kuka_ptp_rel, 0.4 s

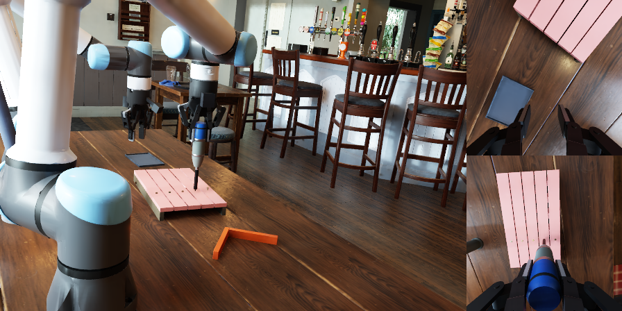R joints 29 6 105 112 89 -51, 442 -48 967, 0 1 -100, 98 -17 0, 35. L joints 1 -15 137 121 90 120, 379 279 890, 0 0 -100, -87 -49 0, 43. Camera -118 -1096 1239, 52 81 -27, 85 -52 10

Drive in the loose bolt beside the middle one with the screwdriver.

R: PTP_REL {A1 0.01, A2 0.03, A3 0.10, A4 0.13, A5 0.00, A6 0.01}
R: GRIP(0.1)
